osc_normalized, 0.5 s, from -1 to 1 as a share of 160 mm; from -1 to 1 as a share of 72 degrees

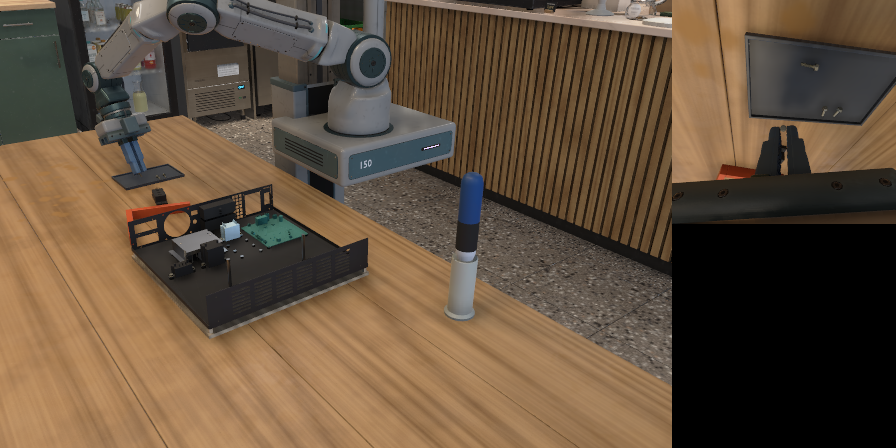R -210 -445 803, 44 10 -89, -25 97 -2, 6. Base. Camera 1146 -868 1304, -72 54 -43, 59 81 0

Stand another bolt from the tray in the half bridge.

[0.059, 0.022, 0.015, -0.078, 0.130, 0.407, 0.99, 0.000, 0.000, 0.000]
